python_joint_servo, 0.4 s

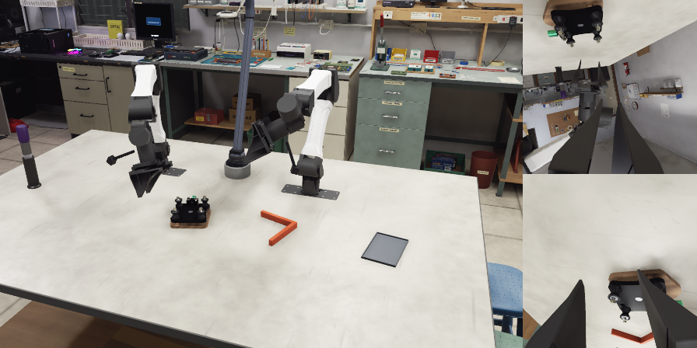R joints 25 11 98 53 80 -75, 415 -145 99, 19 28 -94, -95 -17 -25, 62. L joints 4 -31 127 33 40 -55, 332 172 211, 44 -80 -41, 88 30 35, 18. Camera 1578 656 777, -86 -30 -41, -33 94 -1
right.servo_j([0.444, 0.199, 1.707, 0.930, 1.397, -1.311])
right.gripper.move(0.062)
left.servo_j([0.074, -0.540, 2.218, 0.583, 0.697, -0.964])
left.gripper.move(0.018)

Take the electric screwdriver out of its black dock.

right.servo_j([0.238, 0.120, 1.840, 0.714, 1.418, -1.116])
